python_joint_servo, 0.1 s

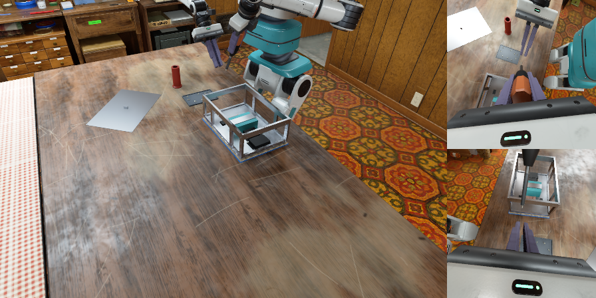R joints 85 41 -93 120 -96 45 1, 392 31 928, 9 65 -76, 98 -18 -3, 10. L joints 103 57 -86 104 -56 85 -25, 413 164 1053, -10 -47 -88, -95 -21 22, 34. Torso joints 346. Base. Camera 1174 1041 1522, -48 -59 -65, -78 63 0
right.servo_j([1.477, 0.707, -1.629, 2.100, -1.667, 0.790, 0.013])
right.gripper.move(0.010)
left.servo_j([1.798, 0.994, -1.509, 1.811, -0.984, 1.480, -0.441])
left.gripper.move(0.034)
torso.move(0.346)
base.move(0.000, 0.000, 0.000)

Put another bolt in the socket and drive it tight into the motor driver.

right.servo_j([1.509, 0.640, -1.634, 2.006, -1.610, 0.875, 0.035])
left.servo_j([1.865, 1.028, -1.557, 1.764, -1.026, 1.582, -0.486])
left.gripper.move(0.024)
torso.move(0.344)
